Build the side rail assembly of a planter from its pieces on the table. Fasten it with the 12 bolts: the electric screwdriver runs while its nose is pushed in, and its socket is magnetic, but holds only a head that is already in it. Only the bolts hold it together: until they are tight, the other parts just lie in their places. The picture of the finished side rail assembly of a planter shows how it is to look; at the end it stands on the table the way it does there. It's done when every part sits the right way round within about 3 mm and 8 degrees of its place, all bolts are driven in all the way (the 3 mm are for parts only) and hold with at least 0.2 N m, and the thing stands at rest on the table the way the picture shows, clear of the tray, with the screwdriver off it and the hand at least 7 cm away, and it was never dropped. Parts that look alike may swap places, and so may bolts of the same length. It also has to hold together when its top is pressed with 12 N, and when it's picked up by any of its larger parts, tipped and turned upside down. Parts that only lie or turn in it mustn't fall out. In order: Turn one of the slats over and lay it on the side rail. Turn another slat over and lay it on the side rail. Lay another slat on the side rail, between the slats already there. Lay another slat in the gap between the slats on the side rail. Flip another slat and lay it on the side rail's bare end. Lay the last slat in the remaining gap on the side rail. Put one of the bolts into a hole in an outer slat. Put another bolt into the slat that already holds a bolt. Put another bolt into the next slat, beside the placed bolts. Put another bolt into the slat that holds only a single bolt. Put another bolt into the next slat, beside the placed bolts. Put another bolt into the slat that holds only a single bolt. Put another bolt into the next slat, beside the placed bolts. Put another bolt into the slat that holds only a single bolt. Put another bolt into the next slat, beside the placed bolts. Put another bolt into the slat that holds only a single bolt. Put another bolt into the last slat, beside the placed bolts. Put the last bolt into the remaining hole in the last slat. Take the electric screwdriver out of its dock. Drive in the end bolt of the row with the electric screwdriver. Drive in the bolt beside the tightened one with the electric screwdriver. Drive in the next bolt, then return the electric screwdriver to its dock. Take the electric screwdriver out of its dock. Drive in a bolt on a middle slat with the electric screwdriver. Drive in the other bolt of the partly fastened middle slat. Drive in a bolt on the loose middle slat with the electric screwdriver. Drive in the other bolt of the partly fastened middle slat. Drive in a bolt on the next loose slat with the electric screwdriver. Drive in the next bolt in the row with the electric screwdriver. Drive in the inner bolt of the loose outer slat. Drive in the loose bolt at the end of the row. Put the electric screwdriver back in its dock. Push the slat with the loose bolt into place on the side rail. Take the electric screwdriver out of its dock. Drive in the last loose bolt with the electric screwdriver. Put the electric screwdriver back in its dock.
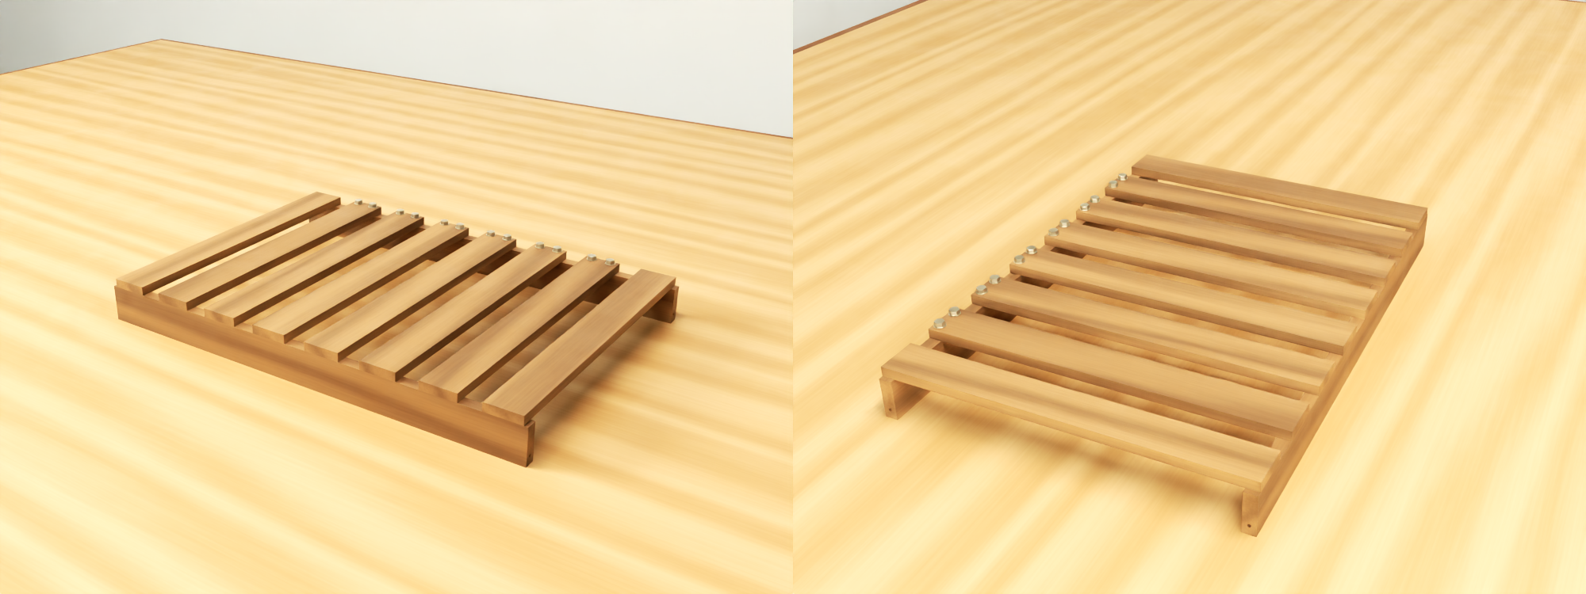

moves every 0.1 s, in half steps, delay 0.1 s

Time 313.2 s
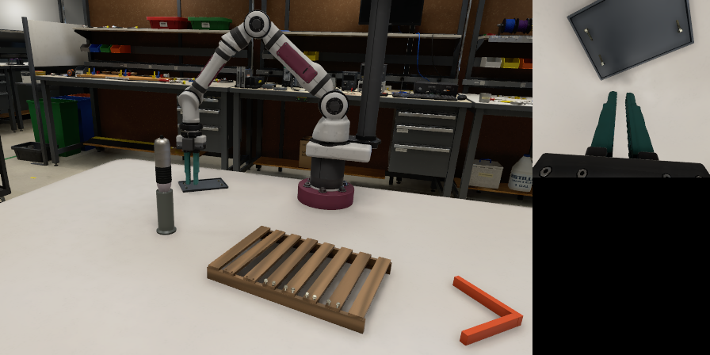C518 R446600536501600493600499499012

R466512573510454504500
R473512557507462504500
R479512544506470503500
R485512530504482501500
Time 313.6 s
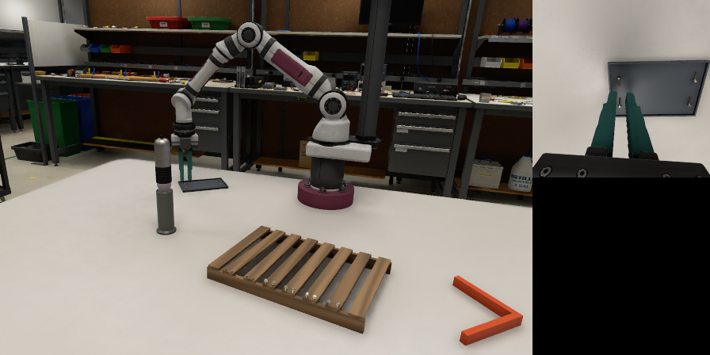C518 R439602550501600499595500531012

R492512517503490500500
R496508507
hold
hold
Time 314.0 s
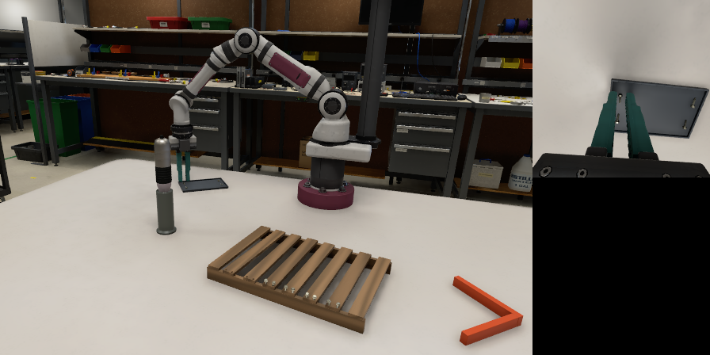C518 R438604554501600500593500538012

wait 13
R500502500
R499506499
R500508497
R503506500
